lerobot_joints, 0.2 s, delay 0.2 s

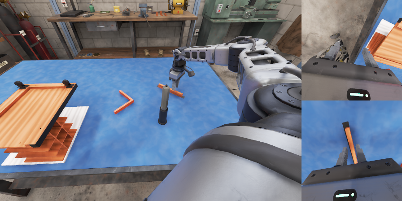R joints 75 69 -96 61 -85 70 -20, 435 -554 816, 0 -1 -100, -20 98 -1, 26. L joints 112 65 -96 114 -76 99 106, 384 284 1050, 0 0 -100, 84 -53 0, 69. Torso joints 403. Base. Head -42 45. Camera 101 -54 1278, 53 -47 -71, -66 -75 0
{"right_j1.pos": 75.0, "right_j2.pos": 68.9, "right_j3.pos": -95.8, "right_j4.pos": 61.0, "right_j5.pos": -85.4, "right_j6.pos": 70.4, "right_j7.pos": -20.2, "right_grip.pos": 24, "left_j1.pos": 112.1, "left_j2.pos": 65.4, "left_j3.pos": -96.0, "left_j4.pos": 113.6, "left_j5.pos": -76.0, "left_j6.pos": 99.2, "left_j7.pos": 106.4, "left_grip.pos": 63, "t1.pos": 402.7, "forward.pos": 0.0, "left.pos": 0.0, "turn_left.pos": 0.0, "pan.pos": -41.6, "tilt.pos": 44.9}

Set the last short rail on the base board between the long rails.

{"right_j1.pos": 71.3, "right_j2.pos": 66.8, "right_j3.pos": -96.0, "right_j4.pos": 58.1, "right_j5.pos": -84.2, "right_j6.pos": 66.6, "right_j7.pos": -21.2, "right_grip.pos": 24, "left_j1.pos": 112.1, "left_j2.pos": 65.4, "left_j3.pos": -96.0, "left_j4.pos": 113.6, "left_j5.pos": -76.0, "left_j6.pos": 99.2, "left_j7.pos": 106.4, "left_grip.pos": 63, "t1.pos": 402.7, "forward.pos": 0.0, "left.pos": 0.0, "turn_left.pos": 0.0, "pan.pos": -41.6, "tilt.pos": 44.9}
